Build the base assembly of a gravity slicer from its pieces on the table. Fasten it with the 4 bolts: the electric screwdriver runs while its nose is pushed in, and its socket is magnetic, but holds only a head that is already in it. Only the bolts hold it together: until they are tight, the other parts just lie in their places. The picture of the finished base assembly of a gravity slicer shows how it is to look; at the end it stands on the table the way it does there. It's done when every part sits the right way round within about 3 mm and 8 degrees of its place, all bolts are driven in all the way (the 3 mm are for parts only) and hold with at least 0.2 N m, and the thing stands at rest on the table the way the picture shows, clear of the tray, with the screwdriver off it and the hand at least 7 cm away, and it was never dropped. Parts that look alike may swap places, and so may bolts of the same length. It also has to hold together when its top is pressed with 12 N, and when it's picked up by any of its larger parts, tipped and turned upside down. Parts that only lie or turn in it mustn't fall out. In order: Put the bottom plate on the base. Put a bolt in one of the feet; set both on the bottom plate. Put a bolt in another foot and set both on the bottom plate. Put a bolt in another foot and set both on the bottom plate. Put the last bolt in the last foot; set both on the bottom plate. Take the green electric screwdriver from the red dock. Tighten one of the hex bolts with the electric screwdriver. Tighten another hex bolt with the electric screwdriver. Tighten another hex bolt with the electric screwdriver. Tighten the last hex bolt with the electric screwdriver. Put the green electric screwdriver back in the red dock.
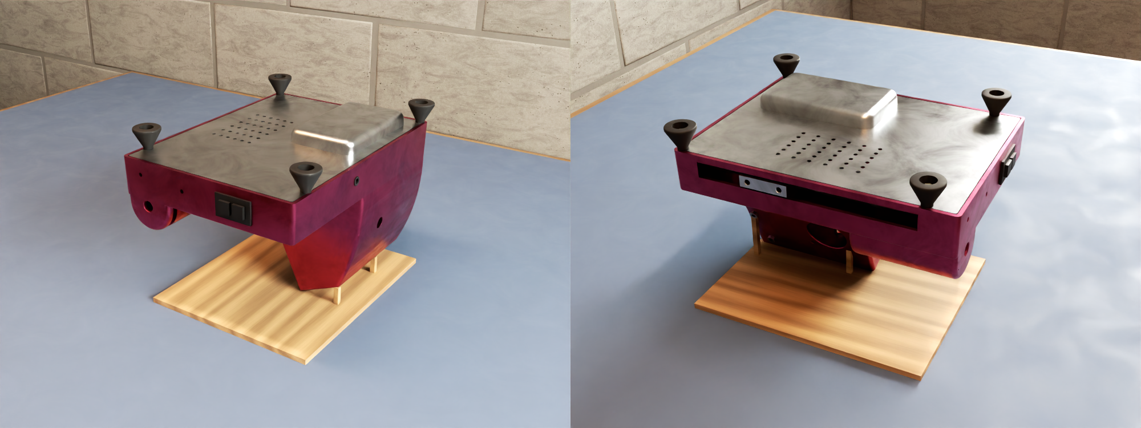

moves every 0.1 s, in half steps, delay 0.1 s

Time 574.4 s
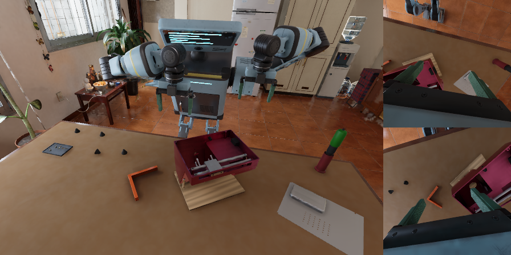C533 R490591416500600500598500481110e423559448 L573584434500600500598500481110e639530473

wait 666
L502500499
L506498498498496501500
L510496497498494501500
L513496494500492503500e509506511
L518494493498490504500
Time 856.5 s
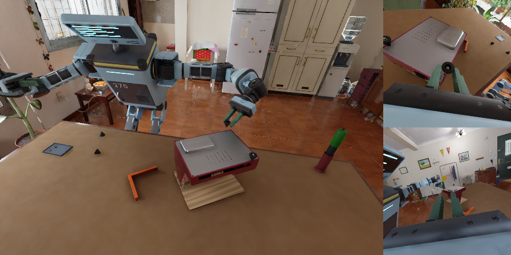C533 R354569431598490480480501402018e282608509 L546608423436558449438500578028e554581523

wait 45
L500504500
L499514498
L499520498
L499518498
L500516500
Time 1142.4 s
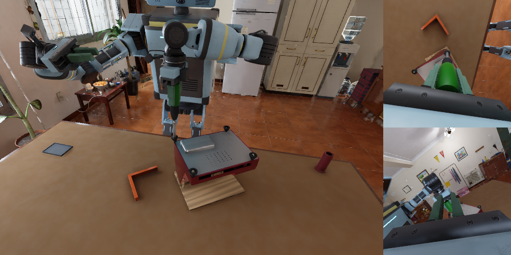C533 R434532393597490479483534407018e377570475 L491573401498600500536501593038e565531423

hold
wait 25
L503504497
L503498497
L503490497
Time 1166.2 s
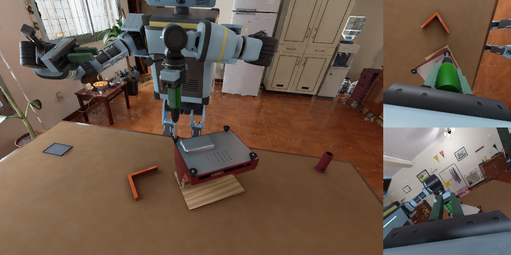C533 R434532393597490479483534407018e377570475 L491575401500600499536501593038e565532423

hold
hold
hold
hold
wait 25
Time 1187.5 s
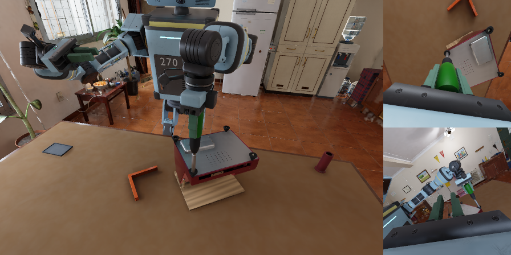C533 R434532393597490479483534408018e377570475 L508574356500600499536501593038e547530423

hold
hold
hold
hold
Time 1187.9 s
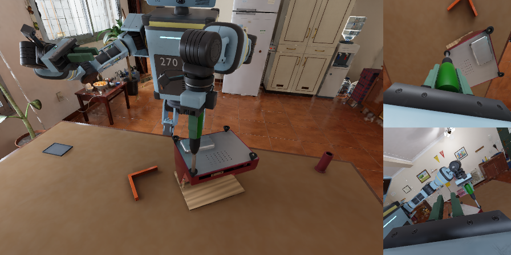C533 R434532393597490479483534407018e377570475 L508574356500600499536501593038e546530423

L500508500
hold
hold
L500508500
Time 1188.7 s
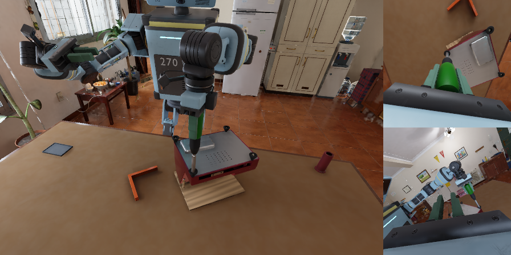C533 R434532393597490479483534407018e377570475 L508575356499600499536501593038e547531423

hold
hold
L500508500
hold
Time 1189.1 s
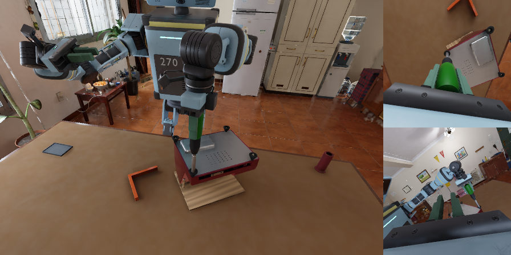C533 R434532393597490479483534407018e377570475 L508575356499600499536501593038e547531423

L500508500
hold
L500510500
hold
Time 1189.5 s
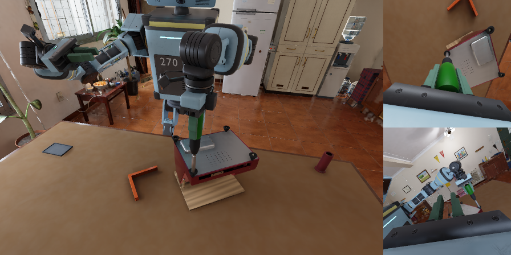C533 R434532393597490479483534407018e377570475 L508575356500600499536501593038e547531423

hold
L500510500
hold
hold
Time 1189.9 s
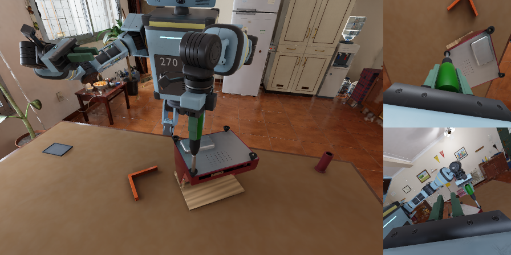C533 R434532393597490479483534407018e377570475 L508576356500600499536501593038e547531423

hold
hold
hold
hold
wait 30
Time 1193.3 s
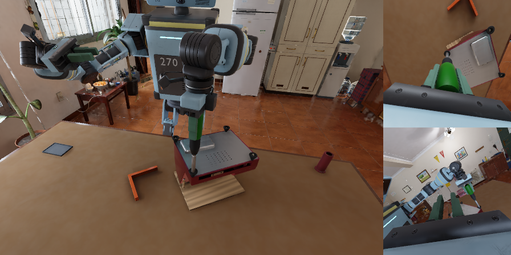C533 R434532393597490479483534407018e377570475 L508576356500600499536501593038e547531423

hold
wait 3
L502506499
L502494499
L502478499
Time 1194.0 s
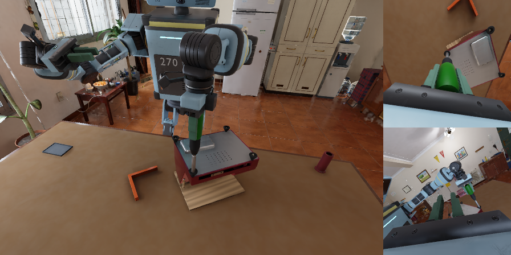C533 R434532393597490479483534407018e377570475 L508575356499600499536501593038e547530423

L503458500
L512442505
L538456517
L568480526
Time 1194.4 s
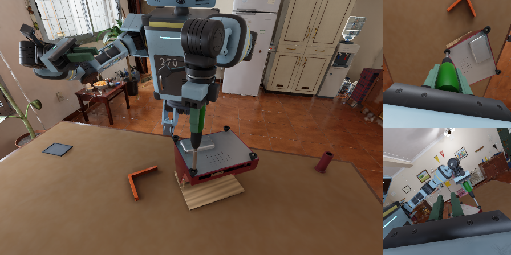C533 R434532393597490479483534407018e377570475 L510566357500600499536501593038e551526423

L589492529
L594496533
L595500537
L596500541e606502531
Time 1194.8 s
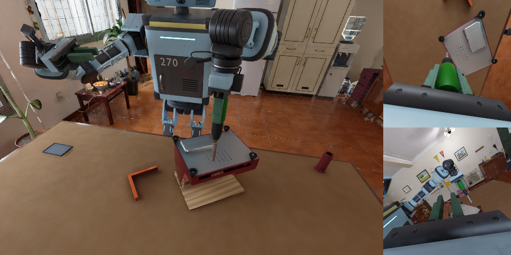C533 R434532393597490479483534407018e377570475 L529565363500600499536501593038e576527426

L598498540
L597496536
L595498534
L590500534
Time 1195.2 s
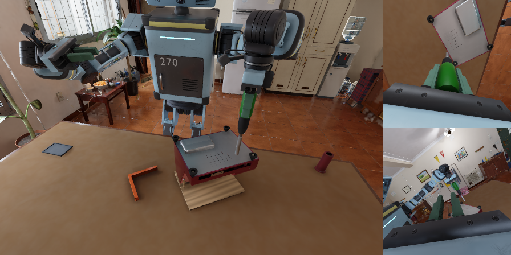C533 R434532393597490479483534407018e377570475 L550565371499600499536501593038e595528434

L574508528
L555518521
L532524512
L511522504
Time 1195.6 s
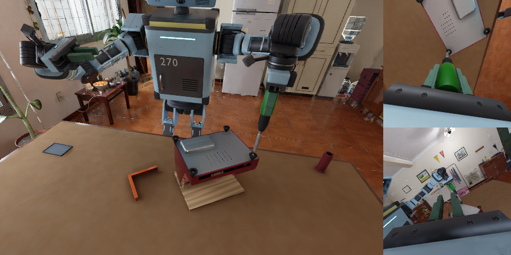C533 R434532393597490479483534407018e377570475 L565567376499600499536501593038e605531440

L501514502
hold
hold
hold
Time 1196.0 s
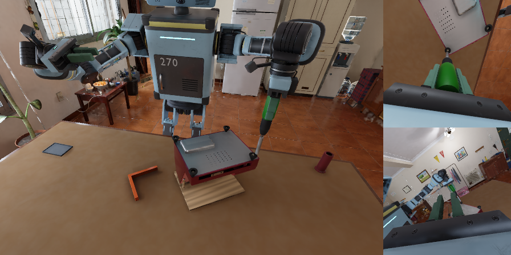C533 R434532393597490479483534407018e377570475 L565570376500600499536501593038e606532440

hold
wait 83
L494498502
L488500505
L485502505
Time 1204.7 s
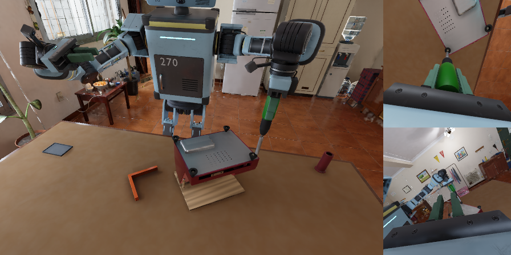C533 R434532393597490479483534408018e377570475 L565570377500600500536501593038e606532440

L488504505
L493504504
L498504501
L500502500
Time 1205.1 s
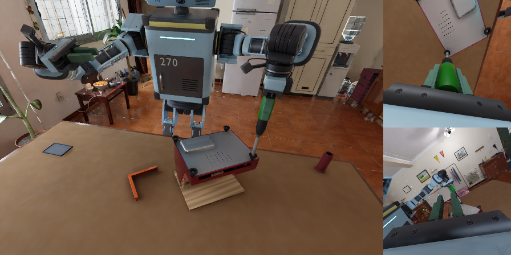C533 R434532393597490479483534408018e377570475 L562572377500600499536501593038e606532440

L500502503
L500502503
L500502500
hold
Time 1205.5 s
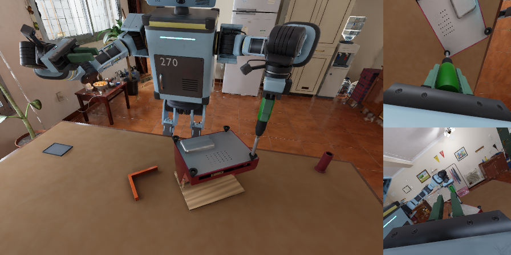C533 R434532393597490479483534407018e377570475 L563572378500600499536501593038e606533440

L502502499
L503502500
hold
L500500500
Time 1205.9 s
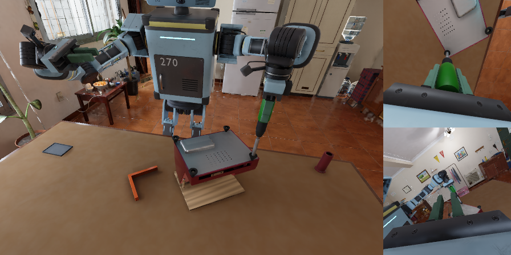C533 R434532393597490479483534408018e377570475 L563573377500600500536500593038e606533440

L500500500
L500502500
hold
L500504500
hold
L500504500
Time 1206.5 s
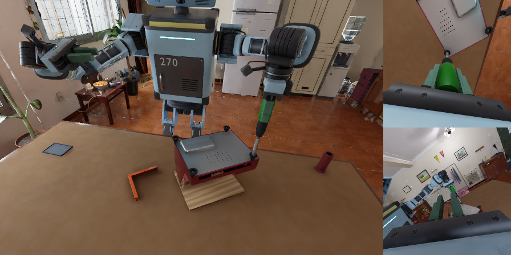C533 R434532393597490478483534408018e377570475 L563573377500600499536501593038e606533440

L500504500
hold
L500504500
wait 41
L500506500
L499508498
L500510500
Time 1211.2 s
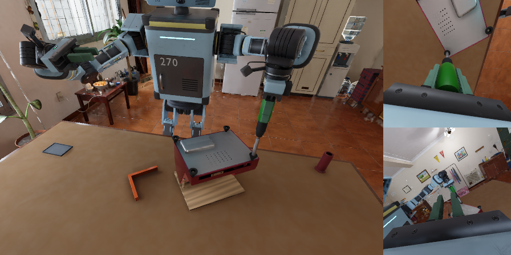C533 R434532393597490479483534407018e377570475 L563574377500600499536501593038e606533440

hold
hold
hold
L499508498
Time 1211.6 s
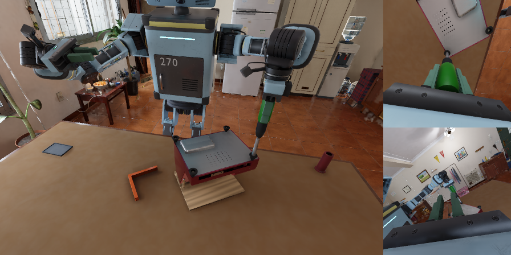C533 R434532393597490478483534408018e377570475 L563574377500600499536501593038e606533440

hold
L500508500
hold
L502508499
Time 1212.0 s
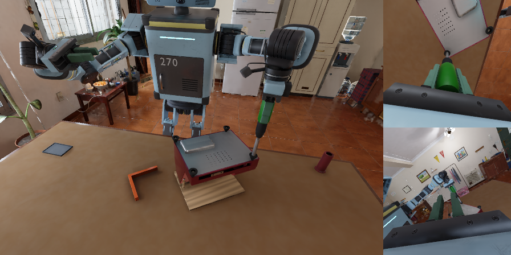C533 R434532393597490479483534408018e377570475 L563574377500600499536501593038e606534440

L500508500
hold
L499508498
hold
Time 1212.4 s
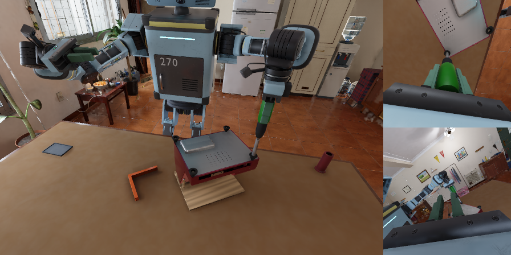C533 R434532393597490479483534407018e377570475 L563574377500600499536501593038e606534440

L500508500
hold
hold
hold
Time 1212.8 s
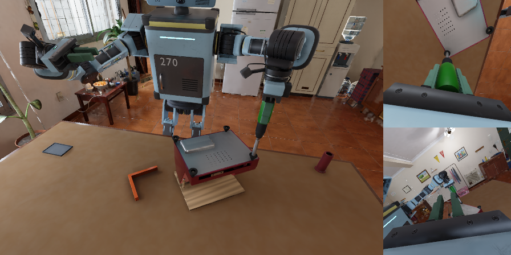C533 R434532393597490479483534407018e377570475 L563575377500600499536501593038e606534440

L500508500
hold
L500508500
L500508500
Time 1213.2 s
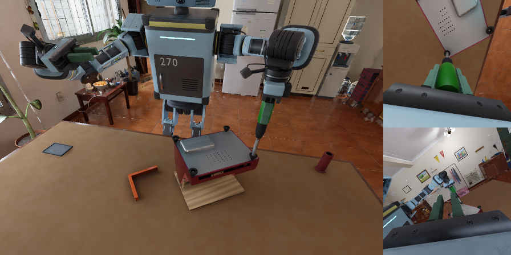C533 R434532393597490479483534407018e377570475 L563575377500600499536501593038e606534440

hold
L500508500
hold
L500510500
